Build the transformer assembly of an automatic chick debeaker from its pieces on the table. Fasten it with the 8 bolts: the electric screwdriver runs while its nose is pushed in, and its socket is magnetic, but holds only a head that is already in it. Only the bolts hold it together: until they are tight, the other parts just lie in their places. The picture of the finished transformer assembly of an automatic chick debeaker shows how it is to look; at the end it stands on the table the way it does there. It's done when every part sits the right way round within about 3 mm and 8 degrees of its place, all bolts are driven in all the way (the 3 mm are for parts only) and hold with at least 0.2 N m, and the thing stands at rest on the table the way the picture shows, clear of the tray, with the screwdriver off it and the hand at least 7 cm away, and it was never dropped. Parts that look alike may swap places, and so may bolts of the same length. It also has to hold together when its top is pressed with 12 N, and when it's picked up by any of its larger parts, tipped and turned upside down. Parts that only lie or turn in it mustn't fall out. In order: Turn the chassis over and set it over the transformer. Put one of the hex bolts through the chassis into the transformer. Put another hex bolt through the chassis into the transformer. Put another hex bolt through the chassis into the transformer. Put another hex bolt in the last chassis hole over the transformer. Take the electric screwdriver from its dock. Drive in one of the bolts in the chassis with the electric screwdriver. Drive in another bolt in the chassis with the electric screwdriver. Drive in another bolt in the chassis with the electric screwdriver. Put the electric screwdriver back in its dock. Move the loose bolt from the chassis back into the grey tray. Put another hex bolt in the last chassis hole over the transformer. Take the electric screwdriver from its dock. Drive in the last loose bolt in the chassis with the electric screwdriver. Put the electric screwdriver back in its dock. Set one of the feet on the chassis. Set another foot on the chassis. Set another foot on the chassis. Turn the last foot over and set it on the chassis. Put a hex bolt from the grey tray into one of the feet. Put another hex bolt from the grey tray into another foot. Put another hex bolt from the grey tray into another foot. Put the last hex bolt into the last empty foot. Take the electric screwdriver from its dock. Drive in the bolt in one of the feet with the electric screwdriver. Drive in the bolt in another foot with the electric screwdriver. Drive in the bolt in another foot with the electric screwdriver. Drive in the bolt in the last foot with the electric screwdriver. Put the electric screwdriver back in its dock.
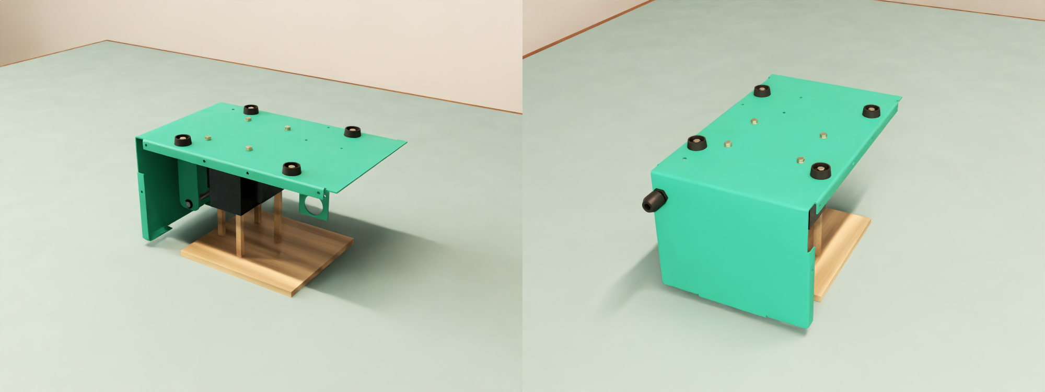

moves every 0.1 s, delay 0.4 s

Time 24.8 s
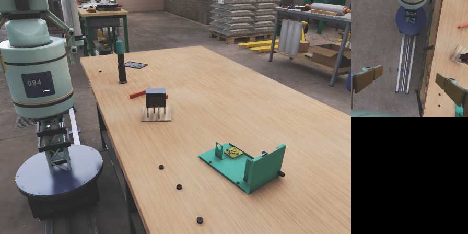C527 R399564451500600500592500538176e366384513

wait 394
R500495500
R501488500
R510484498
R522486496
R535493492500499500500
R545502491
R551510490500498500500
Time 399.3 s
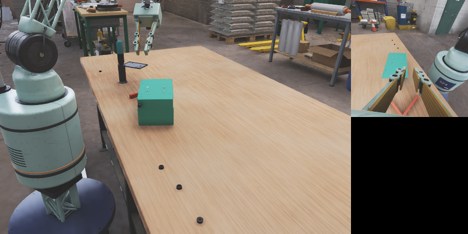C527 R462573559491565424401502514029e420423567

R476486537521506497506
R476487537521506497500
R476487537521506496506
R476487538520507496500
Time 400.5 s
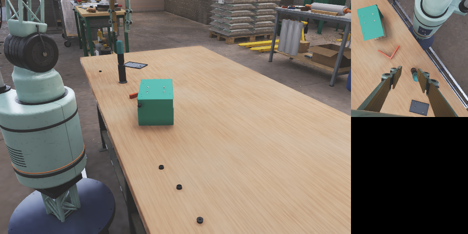C527 R431558605500600494407502537058e381404529

hold
hold
R500500500
hold
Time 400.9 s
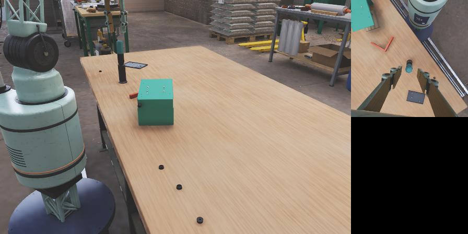C527 R427563612501600499408501538058e382404532

hold
hold
hold
hold
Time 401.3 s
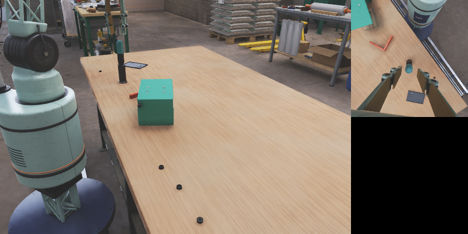C527 R427564612500600500408500539058e382404532

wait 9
R500500500500500500503
R500503500500501500503
R500507500500503500493
R500513500500507500500
R500517500500510500500
R501523500500511500497
R501527500500510500500
R500529500500507500500
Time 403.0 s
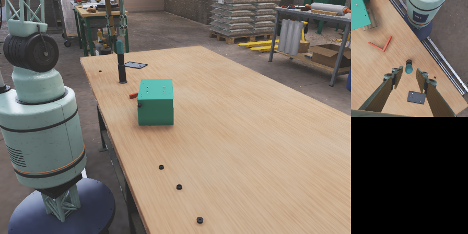C527 R427566612500600500409500541051e383404533

R500528500
R500525500
R500521500
R500516500
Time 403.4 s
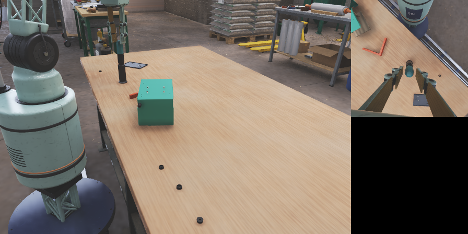C527 R427576612500600500416500555048e387406540

R499513499
R499508499
R500503500
hold
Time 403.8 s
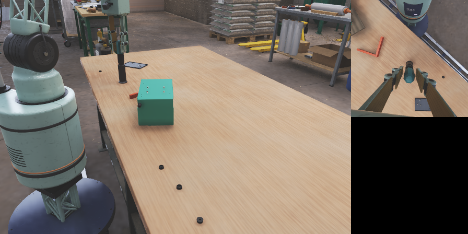C527 R427586612500600500417500556048e391409548

hold
hold
R500500500500500500472
hold
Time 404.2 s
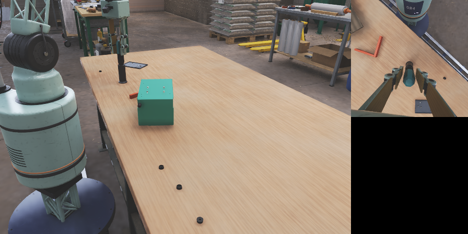C527 R427589612500600500417500555048e393410550

hold
hold
hold
hold
hold
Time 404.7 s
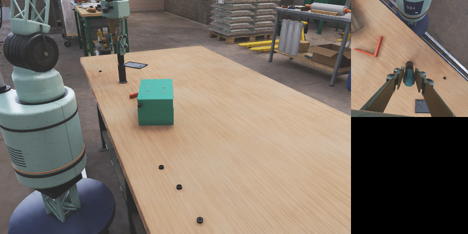C527 R427589612500600500417500555034e393410550

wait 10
R500495500
R500488500
R500481501
R500477501
R499477500
R499477500
